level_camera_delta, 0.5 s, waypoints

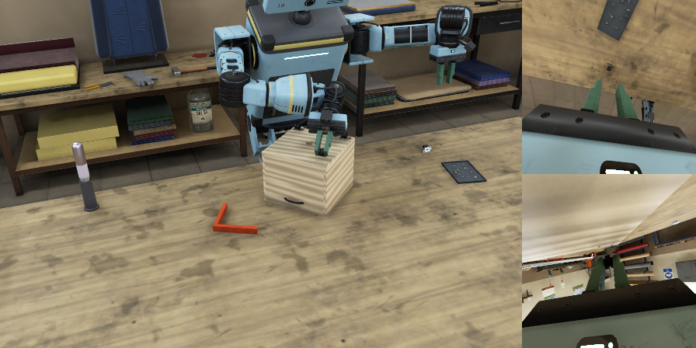R 146 654 1355, -26 47 -84, 95 0 -30, 15. L 600 581 1709, 0 100 0, -95 0 -30, 27. Base. Camera 1622, -2 47 88, 100 5 0

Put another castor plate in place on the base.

R497511492500500500485 L500500500 B500500500
